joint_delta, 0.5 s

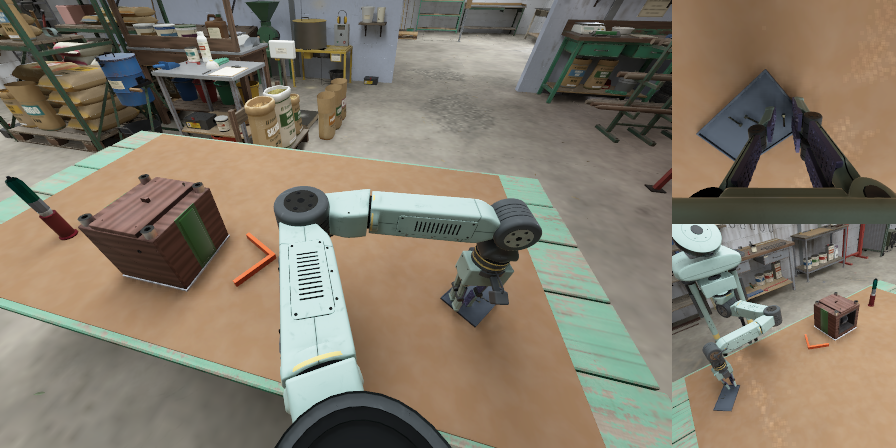R joints -31 92 88 116 88 91 84, 619 -198 35, 0 0 -100, -20 98 0, 20. Torso joints 604. Base. Head 14 43. Camera 237 20 579, 71 17 -68, 24 -97 0

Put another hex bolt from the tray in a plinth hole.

R500496507500507495492490 B500500500 E499500
